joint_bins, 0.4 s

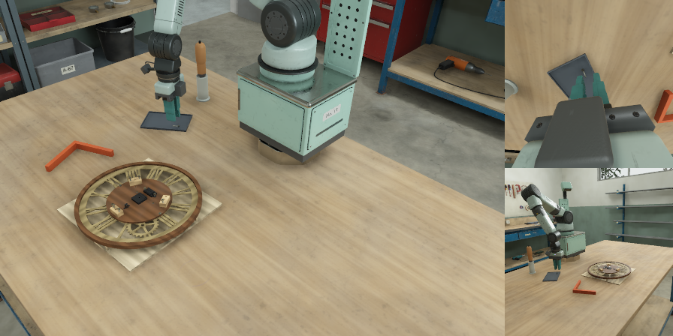R joints 88 56 36 130 -89 29 -91, 191 -313 54, 0 2 -100, 92 40 0, 18. Camera 889 698 791, -57 -54 -62, -70 71 2

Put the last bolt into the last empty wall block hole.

131 130 122 130 110 124 118 49
